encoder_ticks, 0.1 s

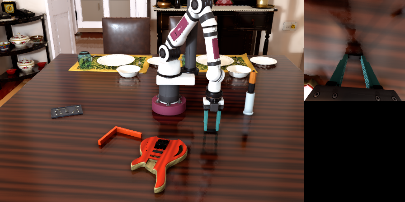R joints -39 33 132 -4 17 33, 225 185 780, 0 0 -100, -1 100 0, 38. Camera 1430 4 1467, -90 -6 -42, -6 100 -1
1601,2425,3546,2006,2246,2429,38

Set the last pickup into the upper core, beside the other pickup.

1601,2420,3547,2005,2251,2428,29
